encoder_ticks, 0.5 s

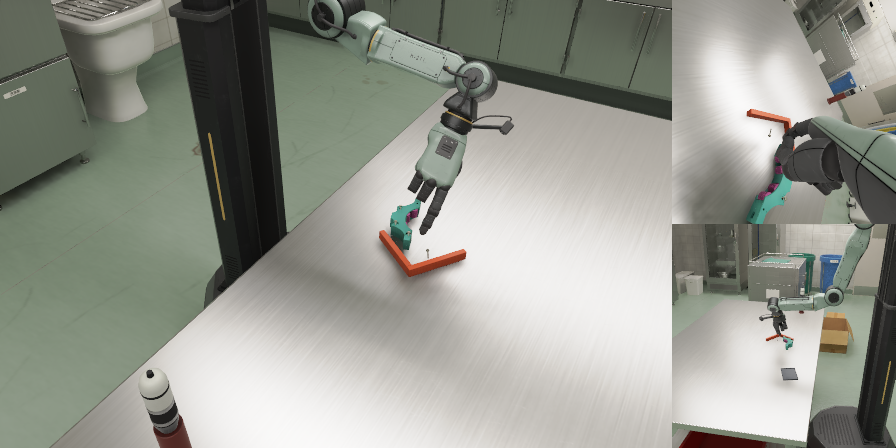R joints 11 10 73 -34 -92 70, 461 -179 828, -34 10 -94, 5 -99 -12, 0, tips 41 93 113, 37 132 145, 7 49 77, -13 46 71. Torso joints 823. Base. Camera 694 -1130 1542, -33 71 -63, 91 41 -1
2169,2159,2882,1666,1003,2847,0,41,93,113,37,132,145,7,49,77,-13,46,71,823,0,0,2048

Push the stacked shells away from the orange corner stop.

2163,2185,2825,1660,1003,2893,0,41,93,113,37,132,145,7,49,77,-13,46,71,823,0,0,2048
